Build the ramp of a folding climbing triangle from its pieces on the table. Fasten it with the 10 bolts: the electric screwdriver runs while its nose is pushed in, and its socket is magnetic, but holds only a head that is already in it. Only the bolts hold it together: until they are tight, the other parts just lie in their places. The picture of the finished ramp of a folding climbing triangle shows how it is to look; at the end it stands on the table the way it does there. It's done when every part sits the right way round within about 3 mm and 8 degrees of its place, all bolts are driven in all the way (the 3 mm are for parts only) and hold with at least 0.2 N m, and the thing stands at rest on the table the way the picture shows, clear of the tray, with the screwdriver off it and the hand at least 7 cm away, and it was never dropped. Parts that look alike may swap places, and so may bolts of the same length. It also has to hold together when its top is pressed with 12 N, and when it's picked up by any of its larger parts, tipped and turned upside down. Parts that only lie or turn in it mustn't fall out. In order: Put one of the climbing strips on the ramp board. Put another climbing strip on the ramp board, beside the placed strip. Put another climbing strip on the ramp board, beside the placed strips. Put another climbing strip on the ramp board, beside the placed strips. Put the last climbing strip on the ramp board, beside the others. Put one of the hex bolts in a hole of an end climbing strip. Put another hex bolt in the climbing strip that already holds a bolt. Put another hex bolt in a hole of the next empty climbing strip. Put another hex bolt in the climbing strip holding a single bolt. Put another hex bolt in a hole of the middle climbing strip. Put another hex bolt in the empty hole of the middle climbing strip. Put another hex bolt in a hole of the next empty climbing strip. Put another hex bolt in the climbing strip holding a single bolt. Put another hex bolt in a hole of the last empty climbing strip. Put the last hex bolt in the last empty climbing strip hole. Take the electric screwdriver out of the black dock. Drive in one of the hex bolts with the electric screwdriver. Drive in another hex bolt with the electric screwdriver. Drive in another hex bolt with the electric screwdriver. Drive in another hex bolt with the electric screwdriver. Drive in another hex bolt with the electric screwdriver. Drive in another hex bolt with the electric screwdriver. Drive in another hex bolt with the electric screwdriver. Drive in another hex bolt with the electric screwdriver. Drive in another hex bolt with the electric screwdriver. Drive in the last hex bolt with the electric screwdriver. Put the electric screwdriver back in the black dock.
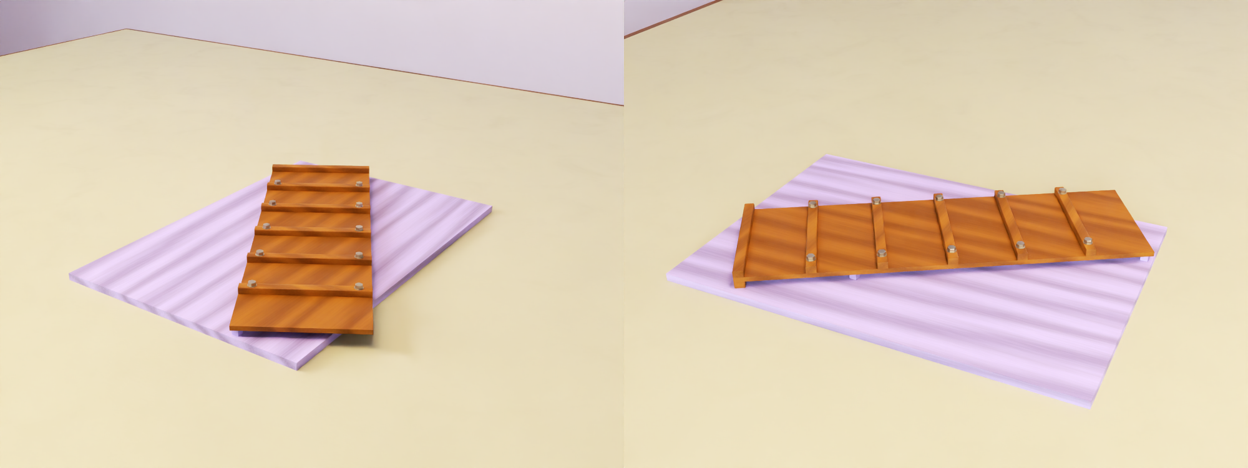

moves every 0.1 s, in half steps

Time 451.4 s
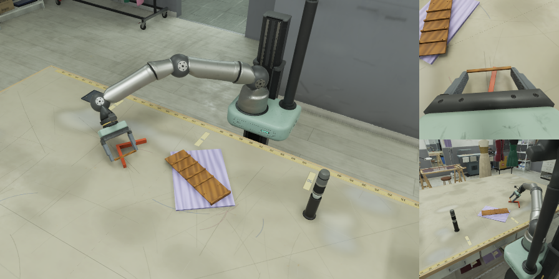C540 R427745511543574448423501437096e476683587

R570470474524500519500
R572480474528498521500
R568490474527498523500e563410459
R568494474527500523500
R566496474527500523500
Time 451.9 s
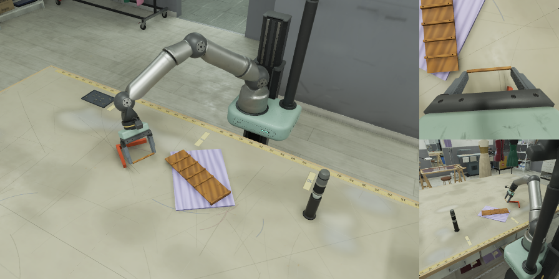C540 R446741504525592470423500436096e491655580

R564498473528500521500
R566496474530500522500
R565496476529500524500
R566496474527500523500
R564496473528500521500
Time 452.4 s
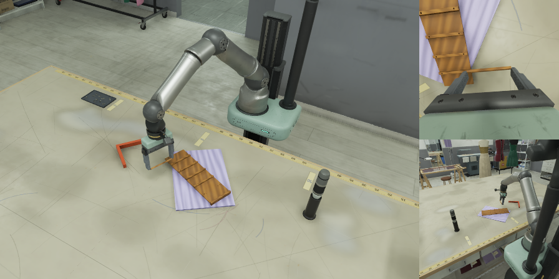C540 R464740497504600495423500437096e510644566

R566496472528500521500
R570498472529500524500
R570498472529500524500
R568496474528500521500
R566496474528500521500
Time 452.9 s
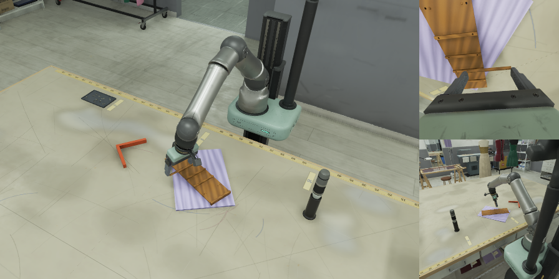C540 R483739489483596521423500437096e528644551

R568498472527500523500
R570500472527500523500
R570498472530500522500
R568500470530500522500
R568506470528500521500
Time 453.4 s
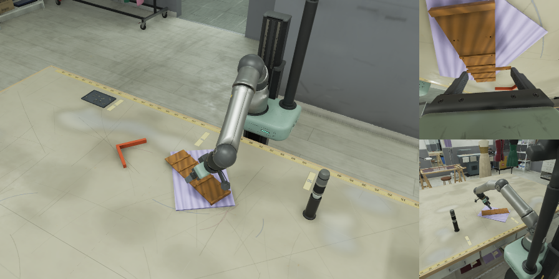C540 R502739481464581545423500437096e544654536

R566516472524500521500
R566528474520498517500
R549536480513498510500
R526538489505500505500
R508528497
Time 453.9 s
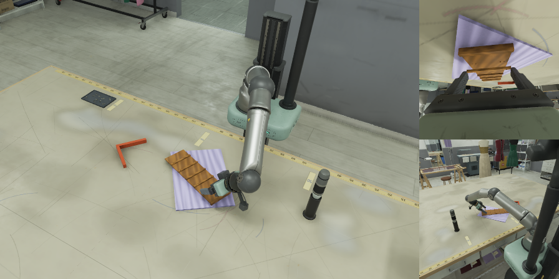C540 R514747476455570555423500436096e554669526

hold
R500502500
hold
hold
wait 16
R498502504
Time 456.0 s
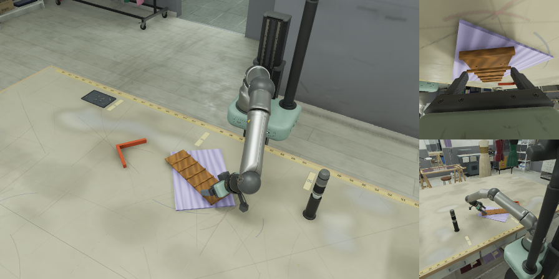C540 R514748476455570555423500436096e554669525

R493504507500502498500
R491506509
R491506511
R495506507
R498508504
